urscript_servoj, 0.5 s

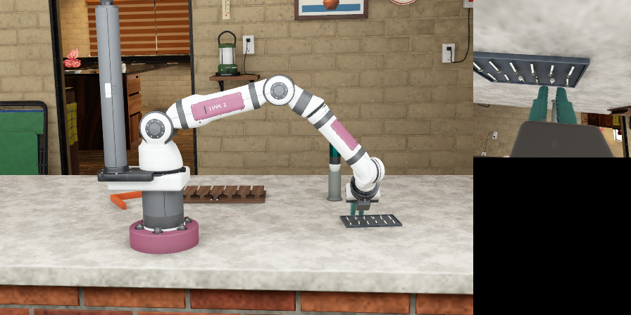R joints 91 68 71 40 76 25, 187 -485 35, 79 4 -61, -5 100 0, 10. Camera -1460 -347 487, 98 11 -18, 11 -99 -2
servoj([1.5825, 1.1830, 1.2428, 0.6964, 1.3197, 0.4328])
rq_move(222)

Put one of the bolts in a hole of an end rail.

servoj([1.5679, 1.2017, 1.2416, 0.7271, 1.2931, 0.4333])
